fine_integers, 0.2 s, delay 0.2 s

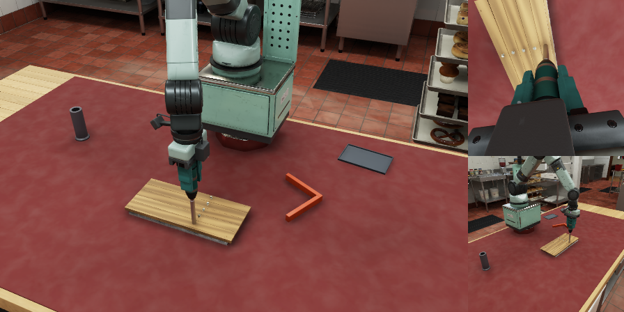R 461 48 162, -1 0 -100, 100 -1 -1, 32. Camera 1157 458 811, -74 -32 -59, -39 92 -1
46098,4824,16190,-22353,-22040,94,3217

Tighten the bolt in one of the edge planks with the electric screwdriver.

46068,4777,15813,-22377,-22044,42,50
